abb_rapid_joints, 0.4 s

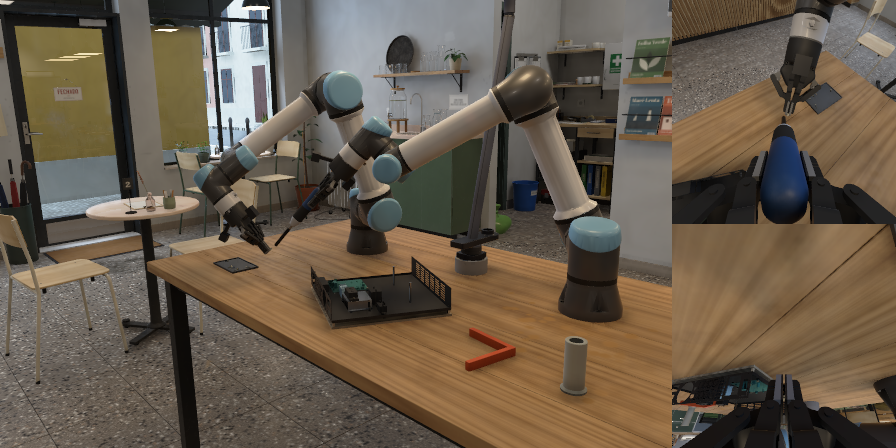R joints -22 18 105 88 73 22, 516 -388 109, -40 47 -79, -76 -65 -1, 2. L joints 53 23 96 162 93 15, 410 -251 258, 45 -52 -73, -64 -76 14, 32. Camera 1422 1109 567, -61 -76 -22, -78 63 -3
T_ROB_R: MoveAbsJ [-22.2,17.8,105.0,87.9,73.4,21.6], vmax, fine, tool0;
T_ROB_R: g_MoveTo 1.7;
T_ROB_L: MoveAbsJ [53.2,23.2,95.7,161.8,93.0,15.1], vmax, fine, tool0;
T_ROB_L: g_MoveTo 32.3;

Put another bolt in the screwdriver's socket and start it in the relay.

T_ROB_R: MoveAbsJ [-21.6,18.6,103.9,84.9,71.6,22.5], vmax, fine, tool0;
T_ROB_R: g_MoveTo 0.0;
T_ROB_L: MoveAbsJ [53.2,23.1,95.8,162.1,93.0,15.1], vmax, fine, tool0;
T_ROB_L: g_MoveTo 0.0;
